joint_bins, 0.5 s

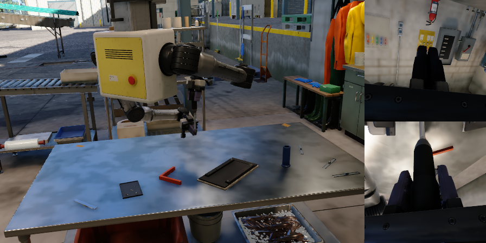R joints 70 14 -81 95 86 -96 85, 438 21 369, -25 3 -97, -9 -100 0, 35. L joints 27 9 -32 60 90 -94 78, 447 34 173, -47 -81 -34, 87 -50 0, 2. Torso joints 542. Base. Camera -1026 -1020 819, 75 58 -31, 60 -80 -5

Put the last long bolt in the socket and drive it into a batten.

126 128 127 127 126 130 127 0 128 128 128 127 129 128 126 10 128 128 128 128
